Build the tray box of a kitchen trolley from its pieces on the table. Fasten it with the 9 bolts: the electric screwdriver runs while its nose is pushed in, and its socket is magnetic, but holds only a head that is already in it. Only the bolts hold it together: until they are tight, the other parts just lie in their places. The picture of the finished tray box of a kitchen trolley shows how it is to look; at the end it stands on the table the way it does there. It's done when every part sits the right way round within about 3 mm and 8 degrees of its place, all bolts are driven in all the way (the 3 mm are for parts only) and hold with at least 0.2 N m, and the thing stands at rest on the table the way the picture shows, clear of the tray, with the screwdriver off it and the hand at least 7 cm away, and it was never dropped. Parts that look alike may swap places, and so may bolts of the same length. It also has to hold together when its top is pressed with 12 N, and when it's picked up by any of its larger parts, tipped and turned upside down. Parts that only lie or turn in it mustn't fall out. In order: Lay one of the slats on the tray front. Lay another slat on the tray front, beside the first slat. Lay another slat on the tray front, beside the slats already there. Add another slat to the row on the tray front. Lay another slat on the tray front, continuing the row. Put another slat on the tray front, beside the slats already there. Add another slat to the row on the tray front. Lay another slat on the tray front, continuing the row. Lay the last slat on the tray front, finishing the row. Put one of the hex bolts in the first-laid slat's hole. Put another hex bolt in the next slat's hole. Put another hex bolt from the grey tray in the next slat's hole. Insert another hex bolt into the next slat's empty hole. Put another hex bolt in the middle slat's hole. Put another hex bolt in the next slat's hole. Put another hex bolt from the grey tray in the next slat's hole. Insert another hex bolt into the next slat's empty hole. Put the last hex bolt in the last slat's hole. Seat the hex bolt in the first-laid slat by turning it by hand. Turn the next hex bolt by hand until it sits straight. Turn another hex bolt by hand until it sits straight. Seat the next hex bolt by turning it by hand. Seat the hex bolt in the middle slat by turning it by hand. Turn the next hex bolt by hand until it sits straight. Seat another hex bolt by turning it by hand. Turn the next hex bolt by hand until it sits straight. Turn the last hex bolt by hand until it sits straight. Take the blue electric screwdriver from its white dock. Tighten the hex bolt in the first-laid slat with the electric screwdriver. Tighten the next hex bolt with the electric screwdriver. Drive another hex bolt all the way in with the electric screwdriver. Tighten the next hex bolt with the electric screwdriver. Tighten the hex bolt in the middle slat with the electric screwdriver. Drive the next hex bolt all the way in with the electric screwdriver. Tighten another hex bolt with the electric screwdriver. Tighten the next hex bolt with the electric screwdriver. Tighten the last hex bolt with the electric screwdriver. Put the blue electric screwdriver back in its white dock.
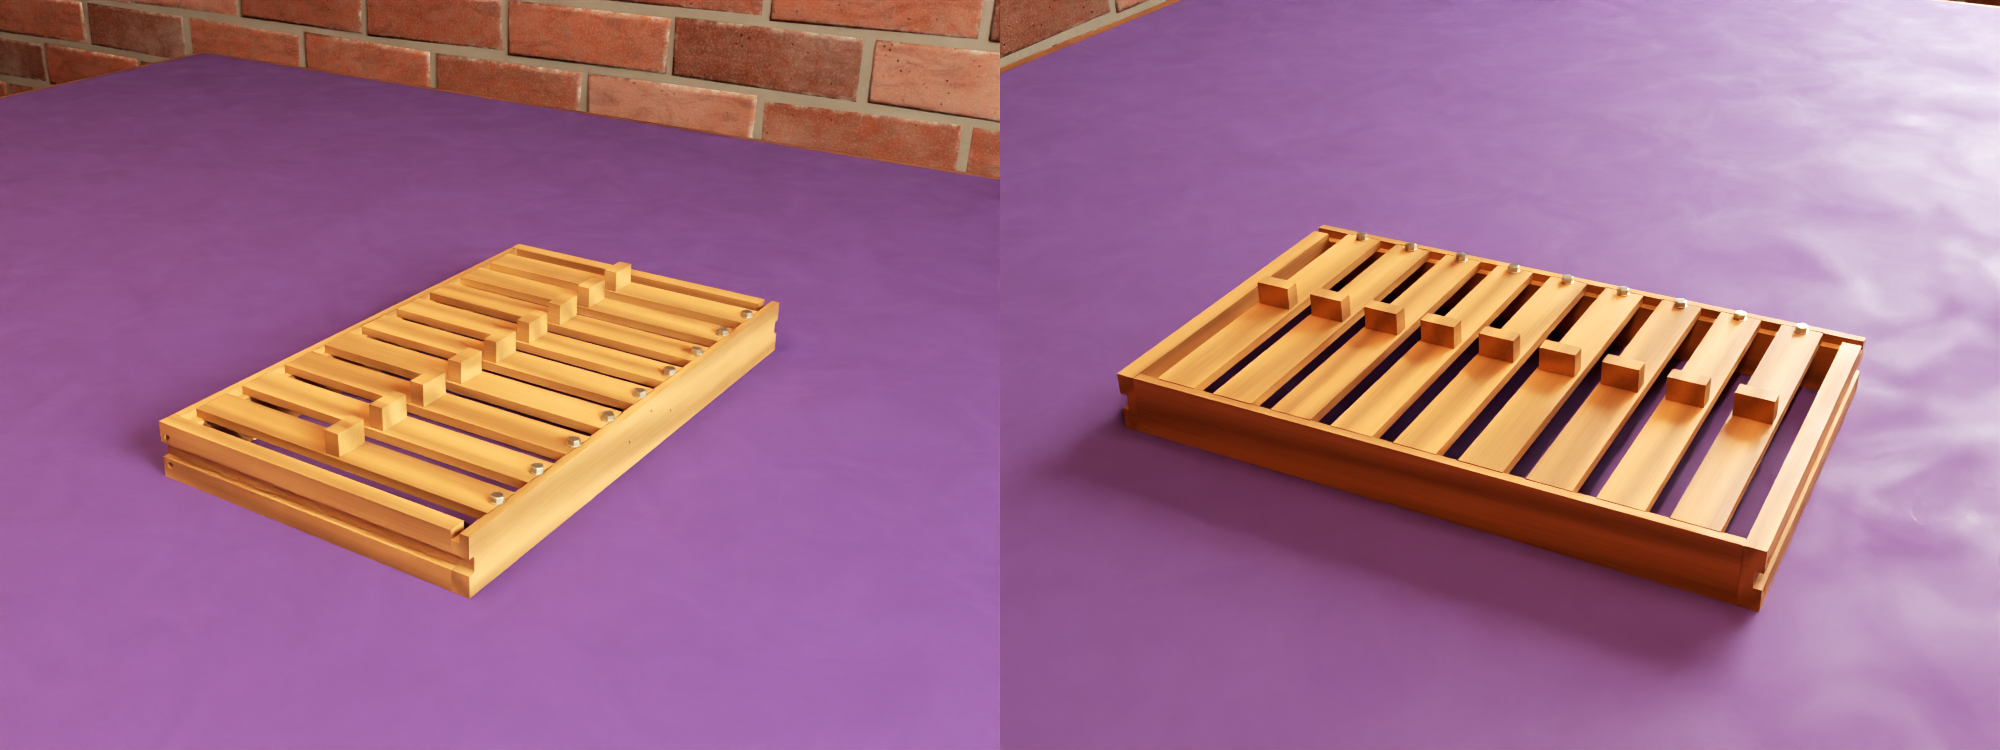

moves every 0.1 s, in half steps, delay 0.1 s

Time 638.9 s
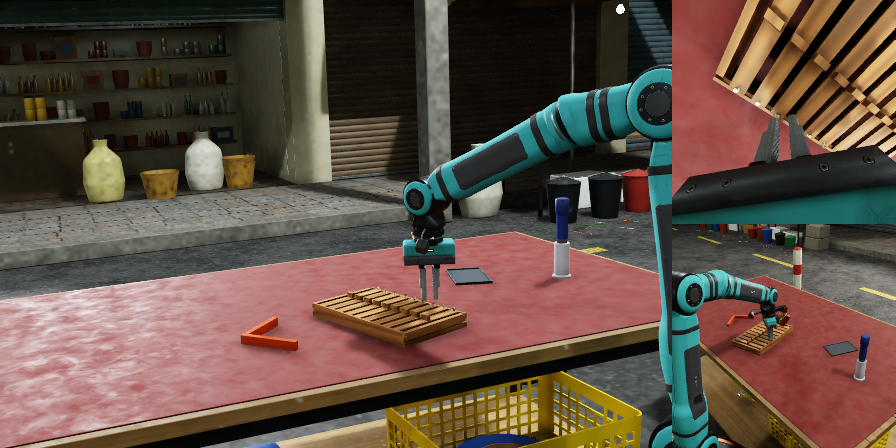C510 R546620659500600506400500495014

R497498506506378503500
R496498505505380504500
R495498504504380505500
R496496505503382505500
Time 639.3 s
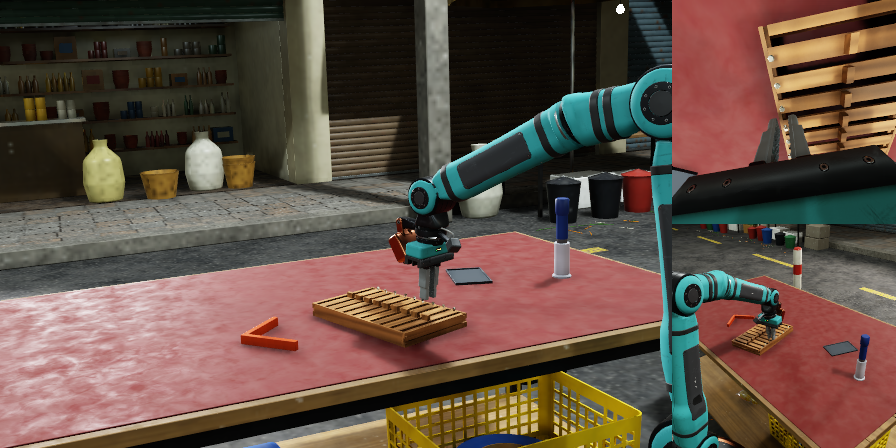C510 R545620660493600506431499427014

R497496505502384506500
R496498505501384506500
R495498506500382506500
R497498504498380504500
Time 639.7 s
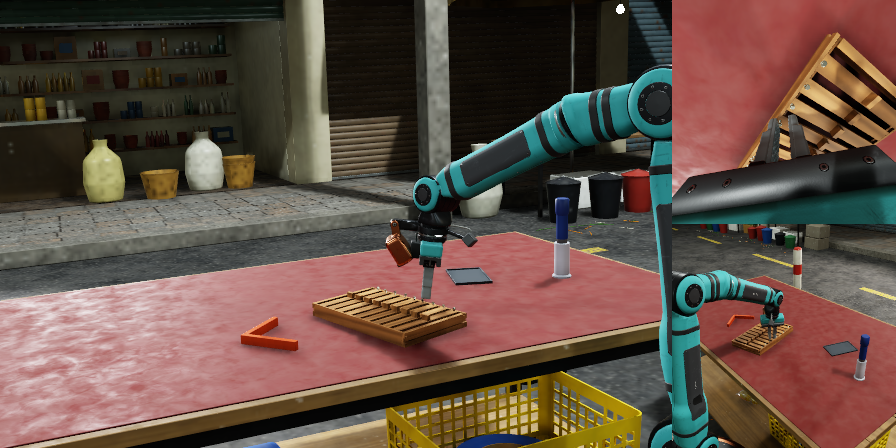C510 R544620661486599500497499400014

R496496504498378504500
R497498503497376503500
R498498504496374503500
R499498504496372502500
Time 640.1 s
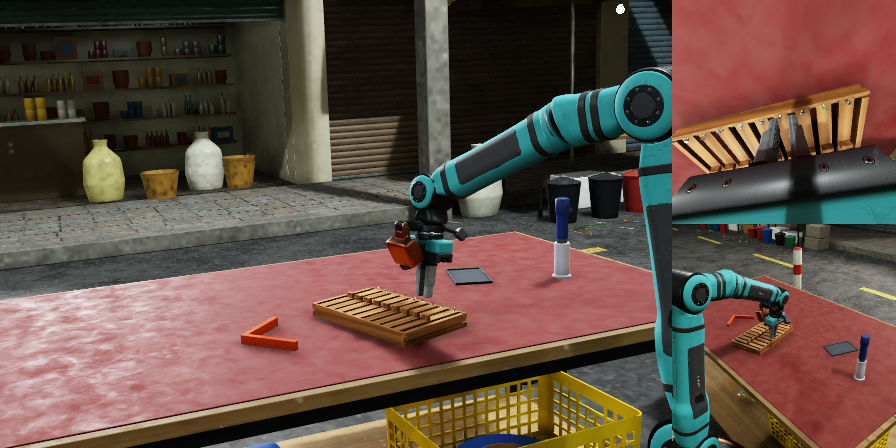C510 R543620662487599490560499420014

R498498504494370500500
R499498503496368500500
R498500501496368499500
R500502500498376498500
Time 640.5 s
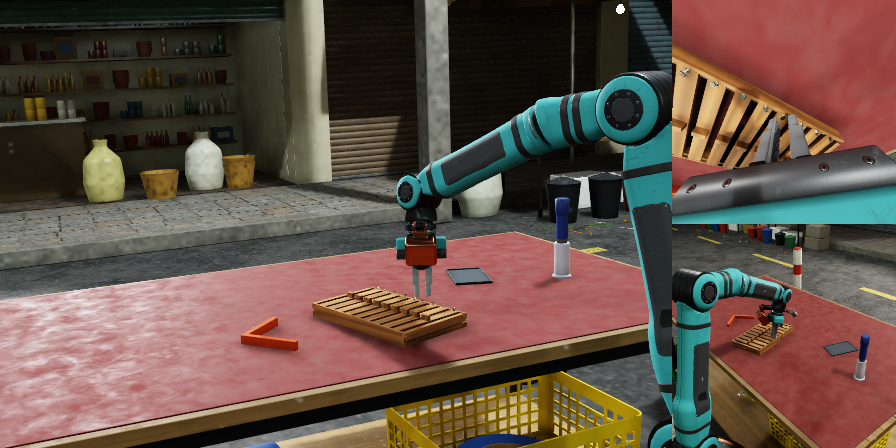C510 R543620663500598481600500498014

R500508500498414498500
R502510501
R503508499500488500500
R503506499
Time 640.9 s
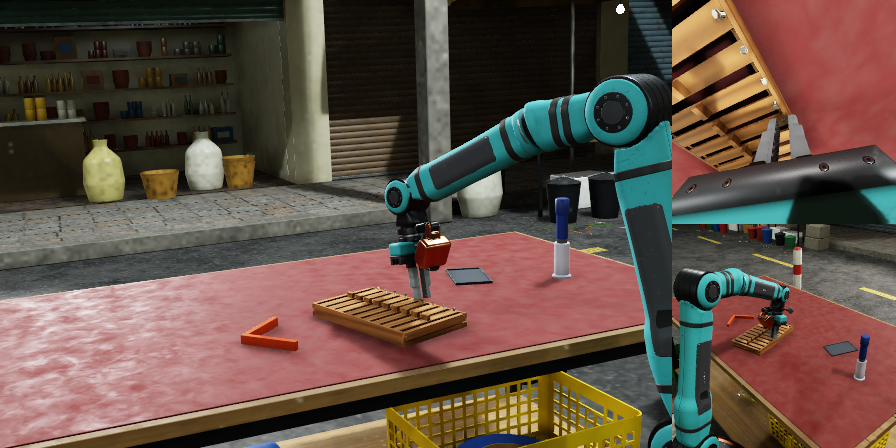C510 R543622663509598482589500545014

hold
R500500500500502500493
hold
hold
